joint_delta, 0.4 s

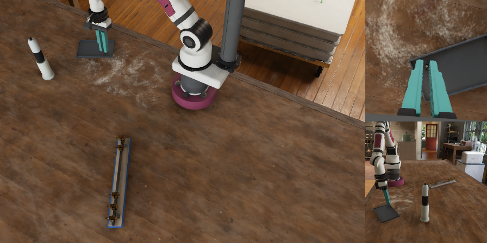R joints 94 43 101 1 46 59, 8 -407 799, 15 4 -99, 8 -100 -2, 9. Camera 763 382 1848, -48 -27 -84, -49 87 -1

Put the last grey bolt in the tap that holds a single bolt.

R502505506509472514501
